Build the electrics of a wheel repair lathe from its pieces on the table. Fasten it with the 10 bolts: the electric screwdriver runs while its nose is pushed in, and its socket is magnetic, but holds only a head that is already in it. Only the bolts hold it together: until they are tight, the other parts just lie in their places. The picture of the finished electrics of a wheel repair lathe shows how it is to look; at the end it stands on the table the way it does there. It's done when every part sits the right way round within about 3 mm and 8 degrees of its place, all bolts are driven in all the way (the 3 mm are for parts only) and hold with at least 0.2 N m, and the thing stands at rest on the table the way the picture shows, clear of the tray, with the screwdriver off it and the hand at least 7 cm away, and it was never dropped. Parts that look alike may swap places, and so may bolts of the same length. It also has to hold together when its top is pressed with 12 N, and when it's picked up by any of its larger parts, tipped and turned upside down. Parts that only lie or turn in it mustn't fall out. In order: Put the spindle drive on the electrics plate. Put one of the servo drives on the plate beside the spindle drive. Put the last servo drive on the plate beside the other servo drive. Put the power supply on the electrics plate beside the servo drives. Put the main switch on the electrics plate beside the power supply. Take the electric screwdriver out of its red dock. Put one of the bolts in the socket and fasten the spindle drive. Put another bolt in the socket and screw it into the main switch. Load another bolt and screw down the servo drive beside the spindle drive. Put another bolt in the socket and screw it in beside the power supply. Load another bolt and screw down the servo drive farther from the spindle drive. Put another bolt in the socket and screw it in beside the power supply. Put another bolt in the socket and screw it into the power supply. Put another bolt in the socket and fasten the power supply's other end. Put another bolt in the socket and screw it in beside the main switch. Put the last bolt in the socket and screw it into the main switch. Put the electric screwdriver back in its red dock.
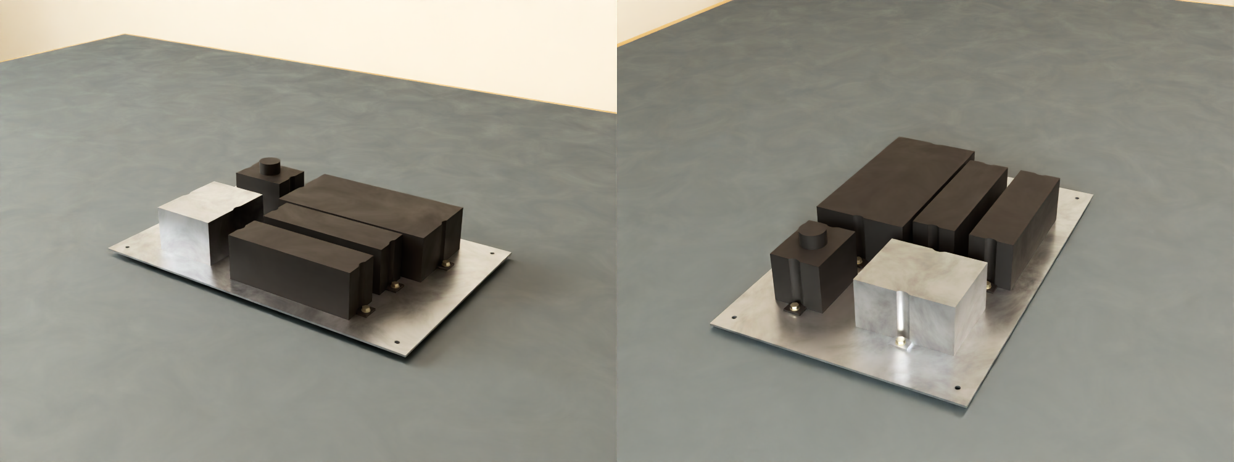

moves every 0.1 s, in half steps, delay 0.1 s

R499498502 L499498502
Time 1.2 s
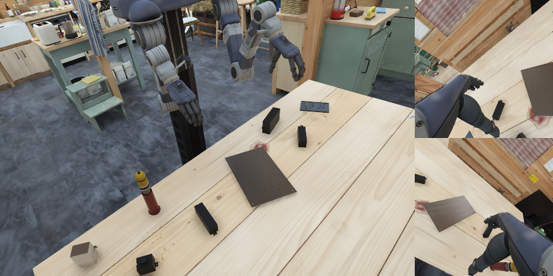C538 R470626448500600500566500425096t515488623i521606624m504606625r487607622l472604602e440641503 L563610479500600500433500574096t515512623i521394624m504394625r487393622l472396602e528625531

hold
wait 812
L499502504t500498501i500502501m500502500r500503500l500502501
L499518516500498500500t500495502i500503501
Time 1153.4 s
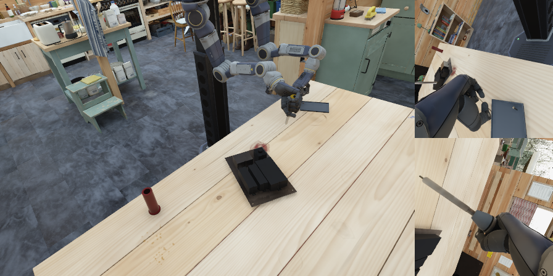C538 R563642451472543414596510474000t536563603i520536570m506534570r491531564l478532559e507636560 L612683552516598487595488528003t518466607i518440608m506456574r490460566l478461560e576637613

R439502465485530512500 L525506538515504517500
R440502463485530512500 L517504528513502513500
R439504462485530512500 L513504520510502511500
R439502462486530510500 L507504514506502506500
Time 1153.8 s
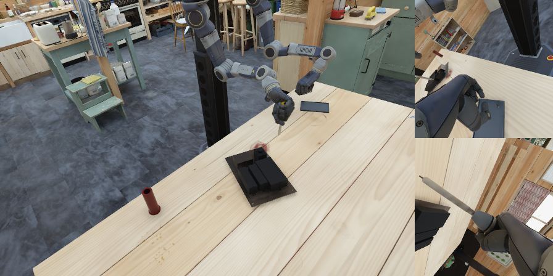C538 R551643444452531418588514454000t536563603i520536570m506534570r491531564l478532559e509635560 L616684560504600496597497525003t518466607i518440608m506456574r490460566l478461560e582635611

R441502462488530511500 L505502510503502502500
R447500468489526510500i501508487e523490479 L502500508503502502500
R454500475490522508500
R466500483493516507500l501509494
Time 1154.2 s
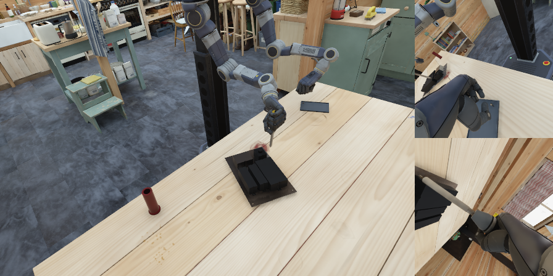C538 R537643436433518428574515435000t536563603i520536570m506534570r491531564l478532559e513634556 L617685562500600499597500523003t518466607i518440608m506456574r490460566l478461560e584634610

R475498486495510504500 L499498502
R482498491496508502500
R487498494497506501500
R492498497
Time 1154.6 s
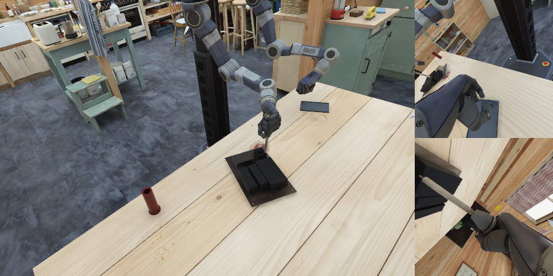C538 R531643432426512434567514427000t536563603i520536570m506534570r491531564l478532560e514633553 L618685562500600499597500523003t518466607i518440608m506456574r490460566l478461560e584634610

R494498498
Rr499509485
hold
hold
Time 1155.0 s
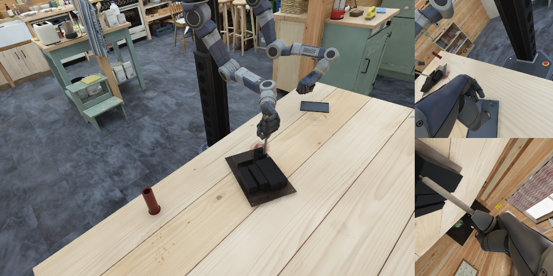C538 R530643432425511435566514426000t536563603i520536570m506534570r491531564l478532560e514633552 L618685562500600499597500523003t518466607i518440608m506456574r490460566l478461560e584634610

hold
hold
hold
hold
hold
hold
hold
Rm499510490
Rl500508493
hold
Ri501509487
hold
hold
Rm500510490l502508493
Rr500509486
hold
hold
hold
Rl502509494
Rm500510490
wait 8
R498506503
R497522505
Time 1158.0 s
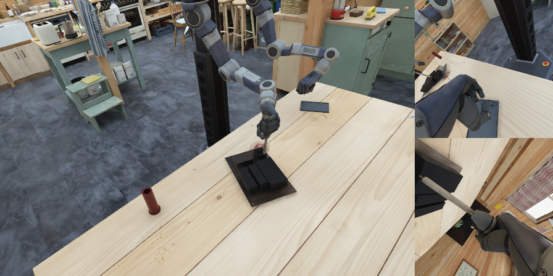C538 R530644432425511435566514426000t536563603i520536570m505534570r491531564l478532559e513633552 L618685562500600499597500523003t518466607i518440608m506456574r490460566l478461560e584634610

R495530504498502499500
R496528502
R499526504501500498500
R498526506
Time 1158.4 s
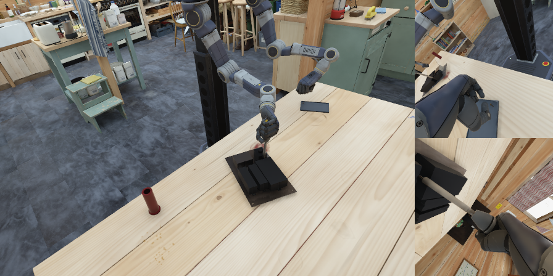C538 R530650432425511435566513426000t536563603i520536570m505534570r491531564l478532559e512634551 L618685562500600499597500523003t518466607i518440608m506456574r490460566l478461560e584634610

R496522509
R495514511
R498512511
R498510506r499509486
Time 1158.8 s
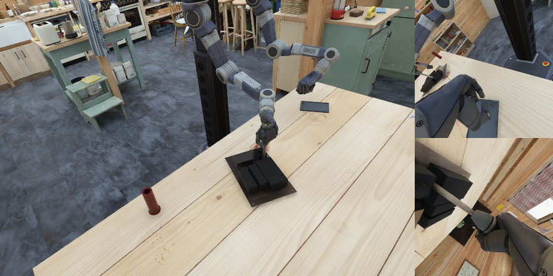C538 R529655434425511435566513426000t536563603i520536570m505534570r491531564l478532559e510635552 L618685562500600499597500523003t518466607i518440608m506456574r490460566l478461560e584634610

R498508503
R499506502
R498506499m501510490
R501504496
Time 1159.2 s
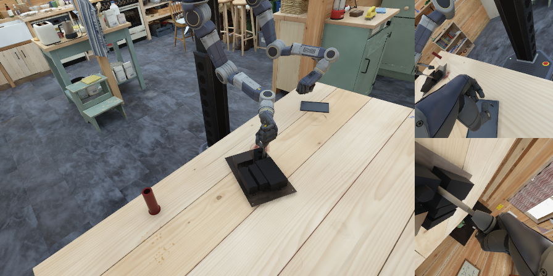C538 R529656434425511435566513426000t536563603i520536570m505534570r491531564l478532559e510634551 L617685562500600499597500523003t518466607i518440608m506456574r490460566l478461560e584634610

R502504494
R502504494
R501502496
R501496496
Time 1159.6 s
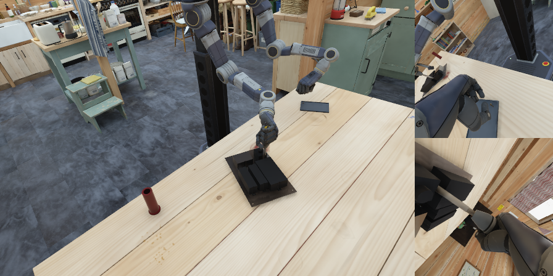C538 R530657432425512435566514426000t536563603i520536570m506534570r491531564l478533559e511634550 L618685562500600499597500523003t518466607i518440608m506456574r490460566l478461560e584634610

R501494498m500510491r500509485
R501494498
R500494500
R497498505m499510490
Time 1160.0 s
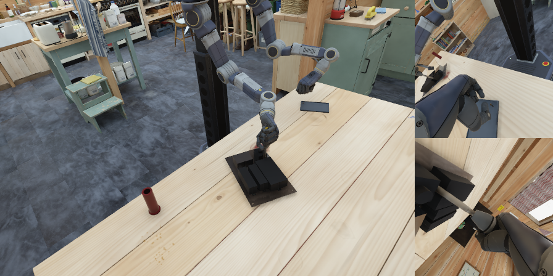C538 R530657432425512435566515426000t536563603i520535570m506534570r491531564l478533559e511634550 L618685562500600499597500523003t518466607i518440608m506456574r490460566l478461560e584634610

R496498507
R497498508
Rl501508494
hold
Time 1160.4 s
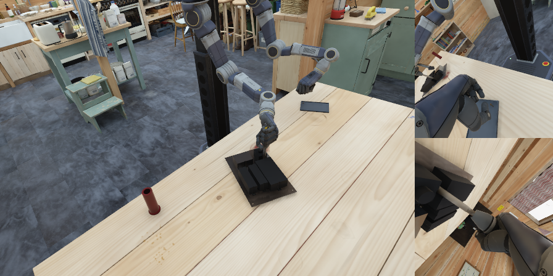C538 R530657433425511435566514426000t536563603i520536570m505534570r491531564l478533559e510634551 L618685562500600499597500523003t518466607i518440608m506456574r490460566l478461560e584634610

hold
hold
Rm500510490
hold
Ri502509487
hold
hold
hold
hold
hold
Rl501508493
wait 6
Rl502509494
hold
hold
hold
Ri501509487m501510490
hold
hold
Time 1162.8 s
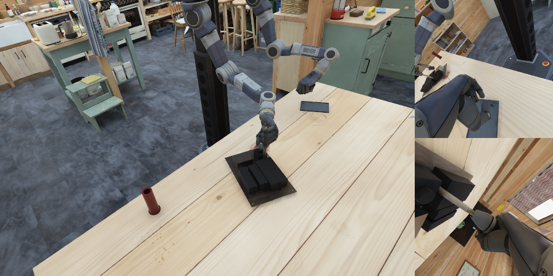C538 R530657433425511435566514426000t536563603i520536570m506534570r491531564l478533559e510634551 L618685562500600499597500523003t518466607i518440608m506456574r490460566l478461560e584634610

R498498503
R497500505498500499500m500510490
R497502508497500498500
R497506508497500498500r499509484
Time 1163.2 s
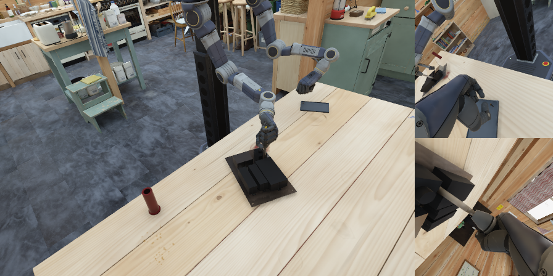C538 R530657433425511435566512426000t536563603i520536570m506534570r491531564l478533559e510634551 L618685562500600499597500523003t518466607i518440608m506456574r490460566l478461560e584634610

R497508508497500498500
R496510507497502498500m499510490
R497512508497502498500
R497514508497500498500
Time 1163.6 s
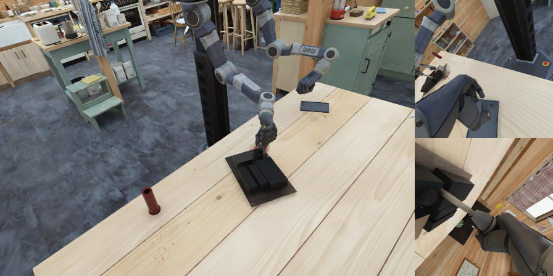C538 R529657434425510435566510425000t536563603i520535570m505534570r491531564l478533559e509635551 L617685562500600499597500523003t518466607i518440608m506456574r490460566l478461560e584634610

R497512508496500499500
R496512507496500499500
R497514505498500499500l501508493
hold
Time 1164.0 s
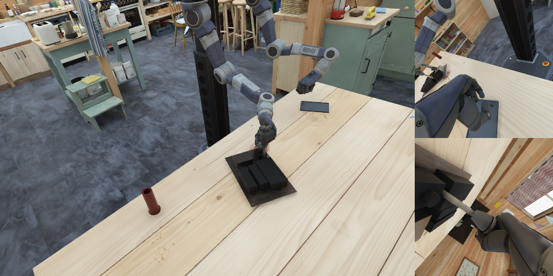C538 R529658435425510435566507425000t536563603i520535570m505534570r491531564l478533559e507635552 L617685562500600499597500523003t518466607i518440608m506456574r490460566l478461560e585634610

hold
Rm501510490
Rr500509484
hold
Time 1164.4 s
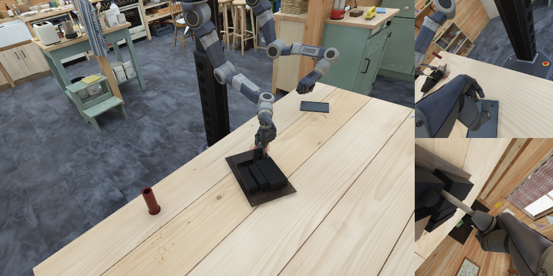C538 R529658435425510435566508425000t536563603i520535570m506534570r491531564l477532559e508635552 L618685562500600499597500523003t518466607i518440608m506456574r490460566l478461560e585634610

hold
hold
Rm500510491
hold
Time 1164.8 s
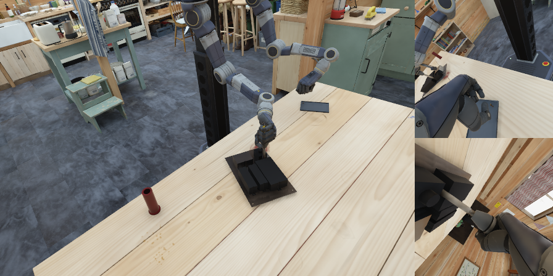C538 R529658435425510435566508425000t536563603i520535570m506534570r491531564l477532559e508635552 L618685562500600499597500523003t518466607i518440608m506456574r490460566l478461560e585634610

Ri502509488
hold
Rr500509485
hold
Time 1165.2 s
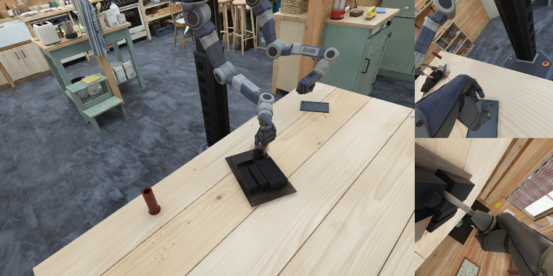C538 R529658435425510434566508426000t536563603i520536570m506534570r491531564l477532559e507635552 L618685562500600499597500523003t518466607i518440608m506456574r490460566l478461560e585634610

hold
hold
Rl502509494 L498500499
Ri501508487
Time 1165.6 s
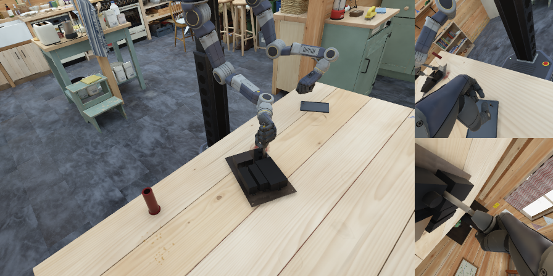C538 R529658436426508433567507426000t536563603i520536571m506534570r491531564l477532559e507636552 L618685563500600499597500523003t518466607i518440608m506456574r490460566l478461560e585634610

hold
hold
Rm500510490
hold
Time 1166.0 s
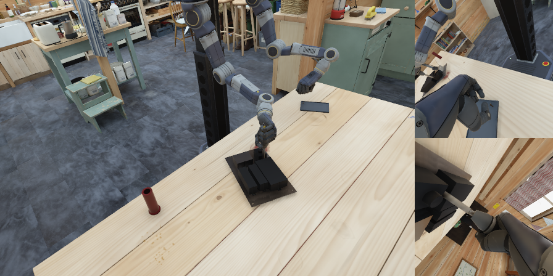C538 R529658435426508433568508427000t536563603i520536571m506535570r491532565l478533559e506636552 L618685562500600499597500523003t518466607i518440608m506456574r490460566l478461560e585634610

hold
hold
hold
Rm500509489r500509484
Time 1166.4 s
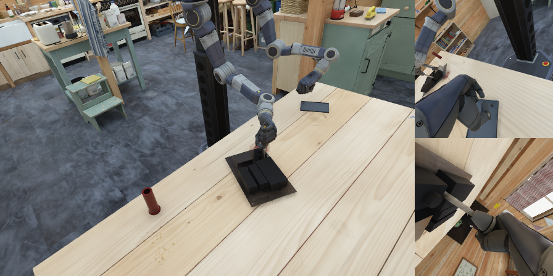C538 R529658435425507434567509426000t536563603i520536571m506534570r491531565l478533559e507636552 L618685562500600499597500523003t518466607i518440608m506456574r490460566l478461560e584634610

hold
Ri501508486
hold
hold
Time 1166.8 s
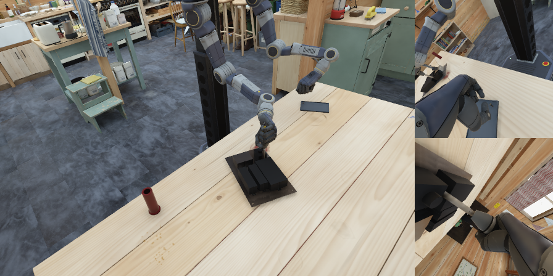C538 R529658435425507434566509426000t536563603i520535570m506534570r491531564l478533559e507636552 L618685562500600499597500523003t518466607i518440608m506456574r490460566l478461560e584634610

hold
hold
hold
hold
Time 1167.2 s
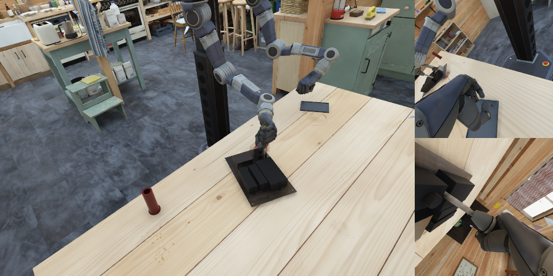C538 R529658436425507434566509426000t536563603i520535570m506534570r491531564l478533559e507635552 L618685562500600499597500523003t518466607i518440608m506456574r490460566l478461560e584634610

Rm499510490
R496508499l501509495
R496502499
R494494501m500510490e507498504
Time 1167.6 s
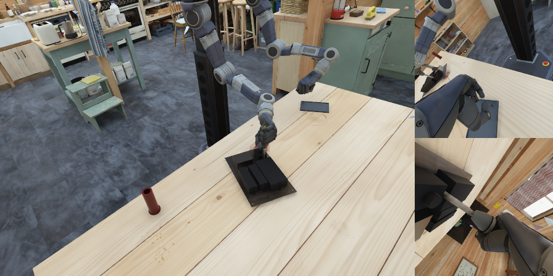C538 R529658435425507434566509426000t536563603i520535570m505534570r491531564l478533559e507635552 L618685562500600499597500523003t518466607i518440608m506456574r490460566l478461560e584634610

R494484501
R496472499
R497450498
R498432496r499509484
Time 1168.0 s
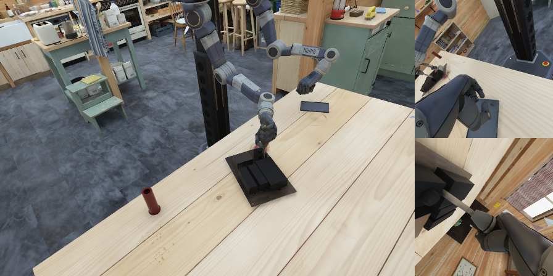C538 R529655435425506434566509425000t536563603i520535570m505534570r491531564l478533559e507636553 L618685562500600500597500523003t518466607i518440608m506456574r490460566l478461560e584634610

R499428497
R501436498
R500464500
R500480500
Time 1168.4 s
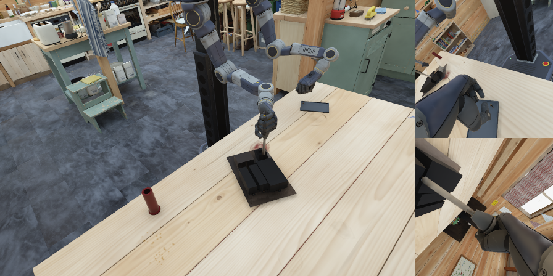C538 R529643435425508435566507425000t536563603i520535570m505534570r491531564l478533559e509635554 L617685562500600499597500523003t518466607i518440608m506456574r490460566l478461560e584634610

R501486498
R500488500
Rm500510490
R498494503i501509487
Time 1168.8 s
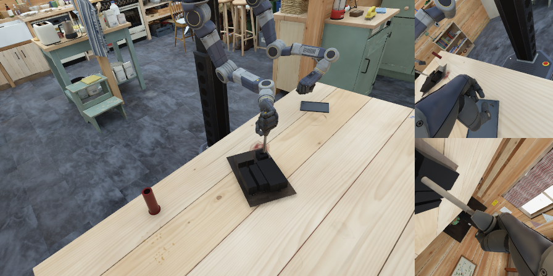C538 R529641434425509435566508425000t536563603i520535570m505534570r491531564l478533559e510635554 L618685562500600499597500523003t518466607i518440608m506456574r490460566l478461560e584634610

hold
hold
hold
hold
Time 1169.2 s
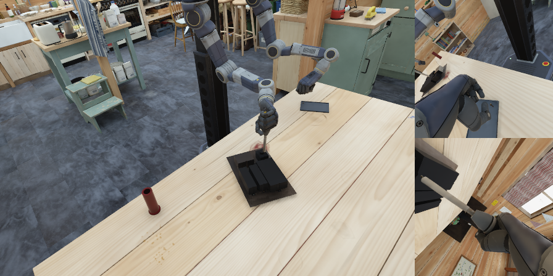C538 R529641434425509435566508425000t536563603i520535570m505534570r491531564l478533559e510635554 L618685562500600499597500523003t518466607i518440608m506456574r490460566l478461560e584634610

hold
hold
hold
Rr500509483
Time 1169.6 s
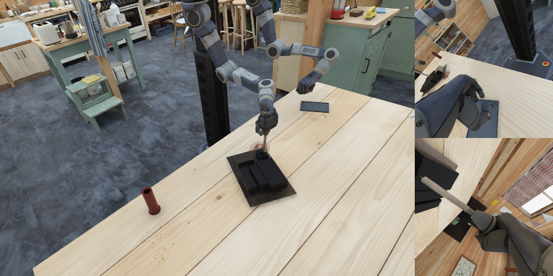C538 R529641434425509435566508425000t536563603i520535570m505534570r491531564l478533559e510635554 L618685562500600499597500523003t518466607i518440608m506456574r490460566l478461560e584634610

hold
hold
hold
Rl501508494
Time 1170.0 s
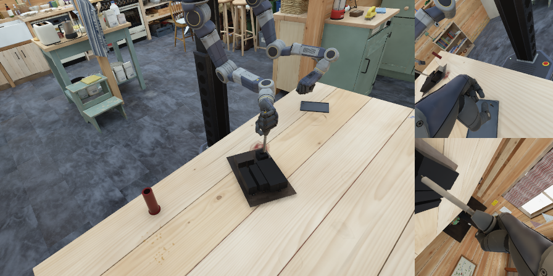C538 R529641434425509435566508425000t536563603i520535570m505534570r491531564l478533559e510635554 L618685562500600499597500523003t518466607i518440608m506456574r490460566l478461560e584634610

hold
Ri502508487
hold
hold
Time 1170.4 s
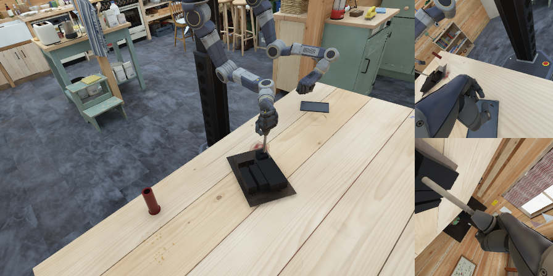C538 R529641434425509435566508425000t536563603i520535570m506534570r491531564l477532559e510635554 L618685562500600499597500523003t518466607i518440608m506456574r490460566l478461560e584634610

hold
hold
hold
hold
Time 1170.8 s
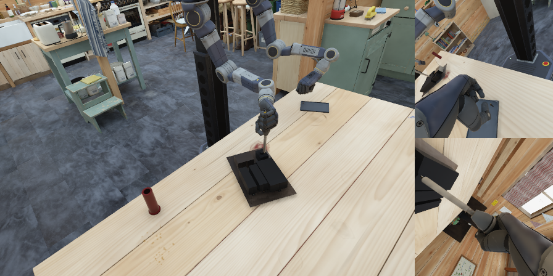C538 R529641434425509435566508425000t536563603i520535570m506534570r491531564l477532559e510635554 L617685562500600499597500523003t518466607i518440608m506456574r490460566l478461560e584634610

hold
Rl501509495
Ri501509487
Rr499509484
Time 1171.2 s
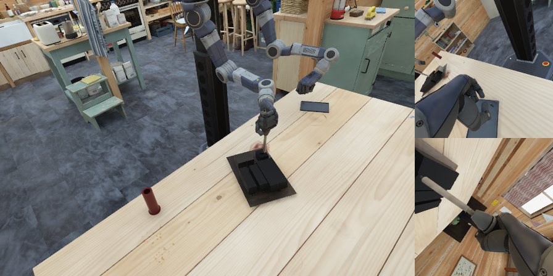C538 R529641434425509435566508425000t536563603i520535570m506534570r491531564l477532559e510635554 L617685562500600499597500523003t518466607i518440608m506456574r490460566l478461560e584634610

hold
hold
Rl502509494
Rr500509484
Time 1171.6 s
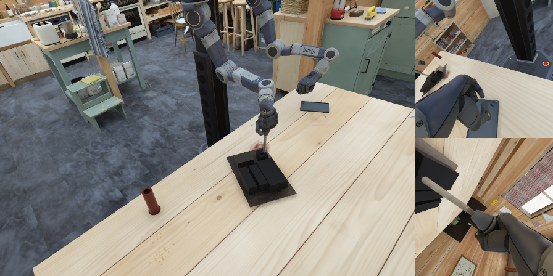C538 R529641434425509435566508425000t536563603i520535570m506534570r491531564l477532559e510635554 L618685562500600499597500523003t518466607i518440608m506456574r490460566l478461560e584634610

Rm500510491
hold
hold
hold
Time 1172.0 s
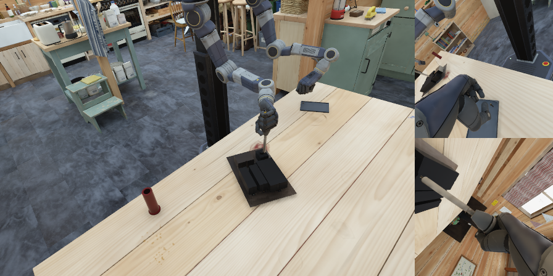C538 R529641434425509435566508425000t536563603i520535570m506534570r491531564l478532559e510635554 L618685562500600499597500523003t518466607i518440608m506456574r490460566l478461560e584634610

hold
Rl501509495
hold
hold
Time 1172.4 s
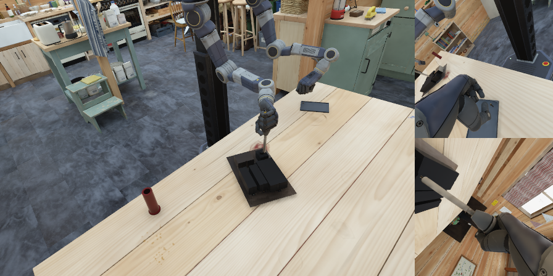C538 R529641434425509435566508425000t536563603i520535570m506534570r491531564l478532559e510635554 L617685562500600499597500523003t518466607i518440608m506456574r490460566l478461560e584634610

hold
hold
hold
hold
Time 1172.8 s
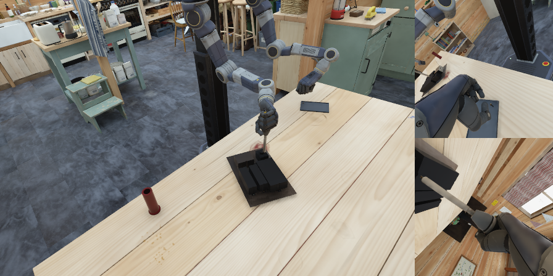C538 R529641434425509435566508425000t536563603i520535570m506534570r491531564l478532559e510635554 L618685562500600499597500523003t518466607i518440608m506456574r490460566l478461560e584634610

hold
hold
Rm499510490
hold
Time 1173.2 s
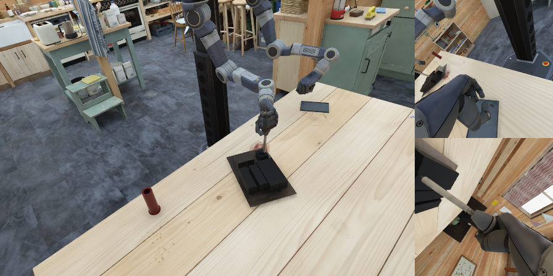C538 R529641434425509435566508425000t536563603i520535570m505534570r491531564l478532559e510635554 L618685562500600499597500523003t518466607i518440608m506456574r490460566l478461560e584634610

hold
hold
hold
hold
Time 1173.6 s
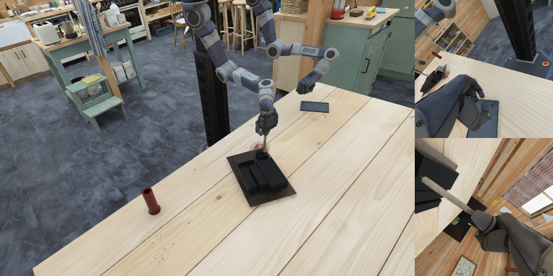C538 R529641434425509435566508425000t536563603i520535570m505534570r491531564l478532559e510635554 L618685562500600499597500523003t518466607i518440608m506456574r490460566l478461560e584634610

hold
Rm500510490
hold
Ri501509487r499509485
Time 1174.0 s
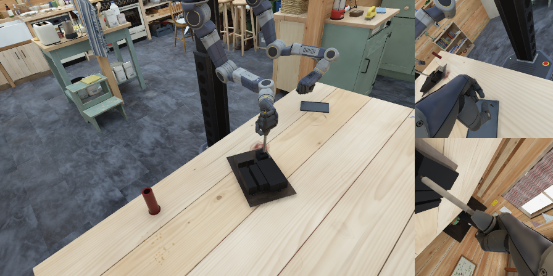C538 R529641434425509435566508425000t536563603i520535570m505534570r491531564l478532559e510635554 L618685562500600499597500523003t518466607i518440608m506456574r490460566l478461560e584634610

hold
hold
hold
hold
